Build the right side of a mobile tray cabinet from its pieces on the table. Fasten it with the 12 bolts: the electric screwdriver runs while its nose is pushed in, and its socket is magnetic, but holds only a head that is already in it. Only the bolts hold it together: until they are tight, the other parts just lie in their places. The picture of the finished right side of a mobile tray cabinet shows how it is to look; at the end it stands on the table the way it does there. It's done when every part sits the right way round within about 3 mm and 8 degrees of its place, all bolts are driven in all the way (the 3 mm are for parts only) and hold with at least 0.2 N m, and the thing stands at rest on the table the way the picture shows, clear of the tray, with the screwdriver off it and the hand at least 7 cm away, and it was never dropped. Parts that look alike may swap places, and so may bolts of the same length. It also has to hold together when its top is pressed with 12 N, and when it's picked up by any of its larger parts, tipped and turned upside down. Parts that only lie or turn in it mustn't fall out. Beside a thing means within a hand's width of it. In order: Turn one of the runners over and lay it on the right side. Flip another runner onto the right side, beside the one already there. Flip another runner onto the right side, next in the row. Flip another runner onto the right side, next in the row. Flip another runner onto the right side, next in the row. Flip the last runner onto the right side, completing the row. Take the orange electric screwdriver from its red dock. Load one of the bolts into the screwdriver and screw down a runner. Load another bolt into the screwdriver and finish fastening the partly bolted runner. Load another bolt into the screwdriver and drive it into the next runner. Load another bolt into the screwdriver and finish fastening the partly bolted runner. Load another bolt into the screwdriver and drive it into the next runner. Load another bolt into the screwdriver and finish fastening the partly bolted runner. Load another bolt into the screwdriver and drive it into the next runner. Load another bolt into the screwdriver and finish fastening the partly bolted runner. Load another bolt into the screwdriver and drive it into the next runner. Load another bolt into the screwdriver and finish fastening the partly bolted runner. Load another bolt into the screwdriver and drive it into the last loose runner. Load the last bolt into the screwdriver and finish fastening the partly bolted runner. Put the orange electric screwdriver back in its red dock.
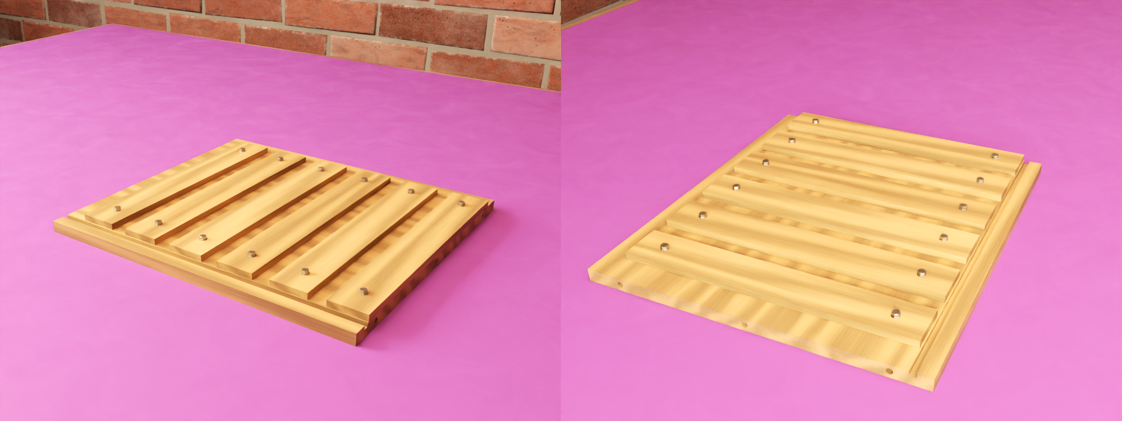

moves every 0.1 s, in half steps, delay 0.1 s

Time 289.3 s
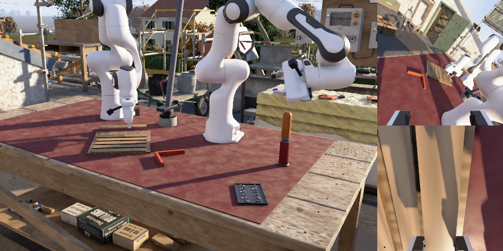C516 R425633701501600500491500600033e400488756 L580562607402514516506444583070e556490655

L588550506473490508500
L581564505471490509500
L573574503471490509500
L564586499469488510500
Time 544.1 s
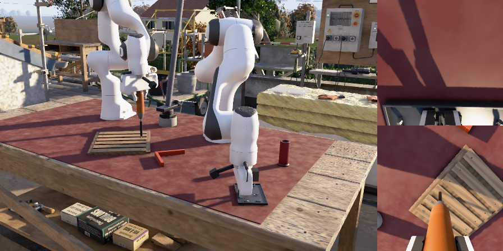C516 R442594677503600497431500427034e396483770 L542645537500600500500500600010e541515623

R497498499
R498498497
R503498496
R505498497
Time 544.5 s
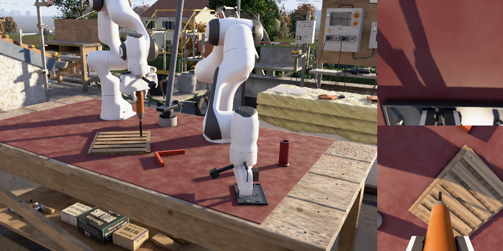C516 R442594677504600498431501427034e396483770 L542645537500600500500500600010e541515623

R504500500
R502500503
R500500504
R500500504
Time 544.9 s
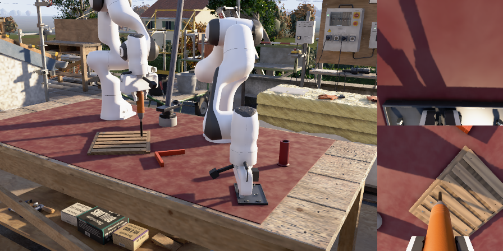C516 R442594677503600497431500427034e396483770 L542645537500600500500500600010e541515623

R497500504
R497500502
R497498499
R499498498
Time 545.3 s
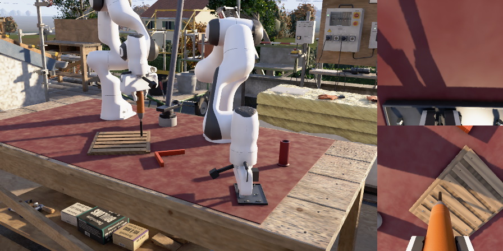C516 R442594678504600497431500427034e396483771 L542645537500600500500500600010e541515623

R501498497
hold
hold
hold
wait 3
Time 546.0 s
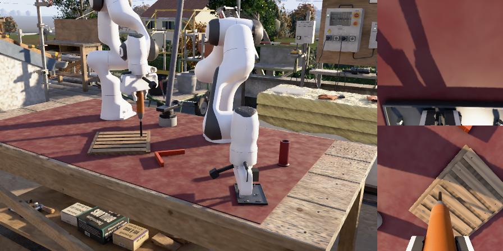C516 R442594677503600497431500427034e396483770 L542645537500600500500500600010e541515623

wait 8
R500500500
hold
R502500499
hold
hold
hold
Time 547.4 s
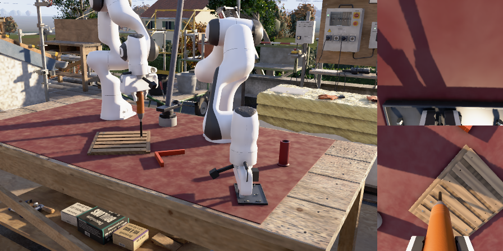C516 R442594677503600497431500427034e396483770 L542645537500600500500500600010e541515623

hold
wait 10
R500500500
R500504500
R500510500
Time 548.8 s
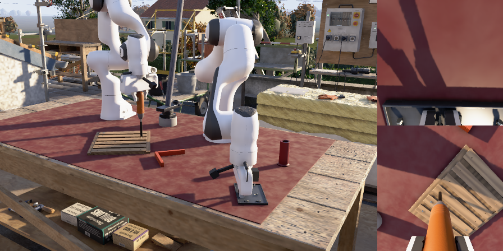C516 R442594677503600497431500427034e396483770 L542645537500600500500500600010e541515623

R500512500
R499510498
R500510500
hold
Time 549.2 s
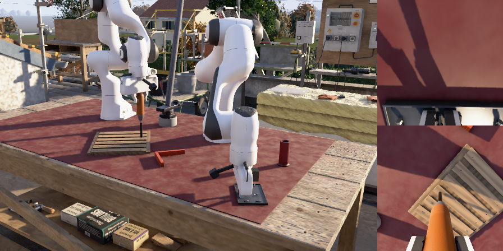C516 R442596677503600498431501427034e396483769 L542645537500600500500500600010e541515623

hold
R500506500
R500508500
hold
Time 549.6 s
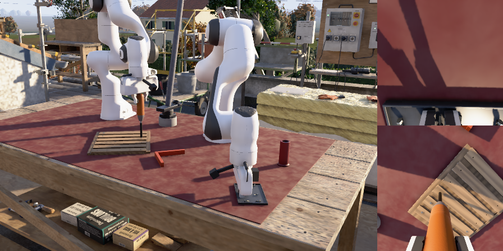C516 R442597677503600498431500427034e396483768 L542645537500600500500500600010e541515623

R498508501
R498508501497500499500
hold
R500508500
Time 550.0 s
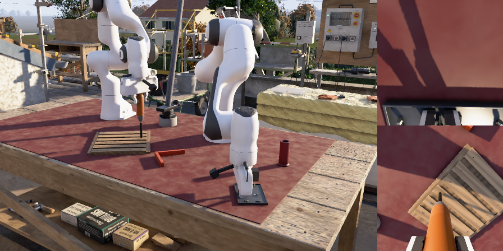C516 R442597677504600497431501427034e396483768 L542645537500600500500500600010e541515623

hold
hold
hold
R500508500
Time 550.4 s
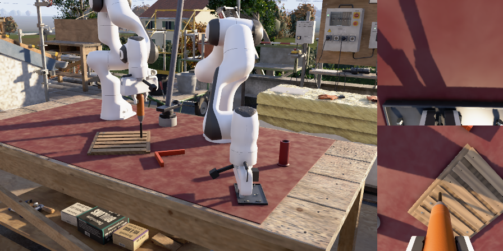C516 R442597677503600498431500427034e396484768 L542645537500600500500500600010e541515623

hold
hold
R500508500
hold
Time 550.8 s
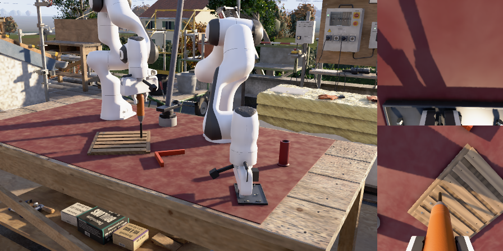C516 R442597677503600498431500427034e396484768 L542645537500600500500500600010e541515623

hold
R498508501
hold
hold
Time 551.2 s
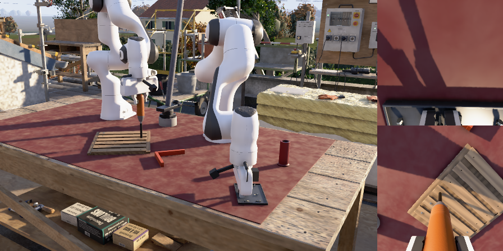C516 R442597677503600497432500427034e396484768 L542645537500600500500500600010e541515623

R500508500
hold
hold
R500508500
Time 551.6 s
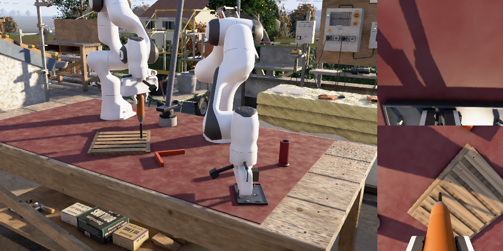C516 R442597677503600498431500427034e396484768 L542645537500600500500500600010e541515623

hold
hold
R498508501
R498510501
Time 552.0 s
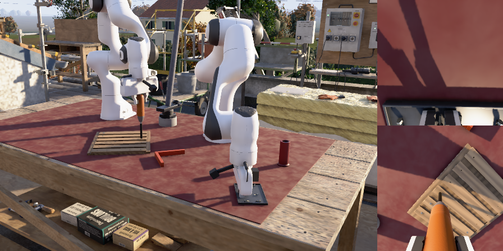C516 R442598677503600498432500427034e396484767 L542645537500600500500500600010e541515623

hold
R500508500
hold
hold
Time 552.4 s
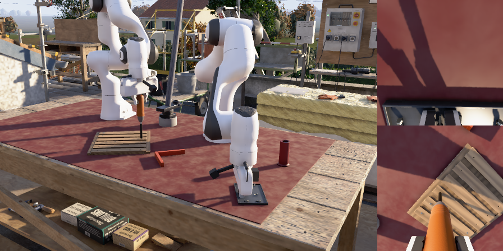C516 R442598677503600497431500427034e396484767 L542645537500600500500500600010e541515623

hold
hold
R500510500
hold
